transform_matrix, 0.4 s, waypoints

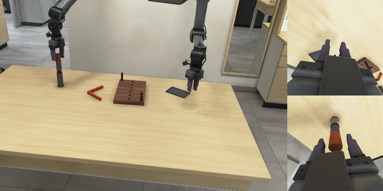R 495 -574 212, 1 -1 -100, 99 -17 1, 62. L 441 321 160, 0 0 -100, 71 -71 0, 30. Base. Camera 1922 507 893, -83 -27 -48, -34 94 6
right matrix: 0.166 0.986 0.009 0.495 0.986 -0.166 -0.009 -0.574 -0.007 0.010 -1.000 0.212; gripper: 0.062
left matrix: 0.707 0.707 0.001 0.441 0.707 -0.707 -0.001 0.321 0.001 0.001 -1.000 0.160; gripper: 0.030
base: 0.000 0.000 0.000

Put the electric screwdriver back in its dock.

right matrix: 0.166 0.986 0.006 0.494 0.986 -0.166 -0.007 -0.573 -0.006 0.008 -1.000 0.262
left matrix: 0.707 0.707 0.001 0.441 0.707 -0.707 0.000 0.321 0.001 0.001 -1.000 0.160
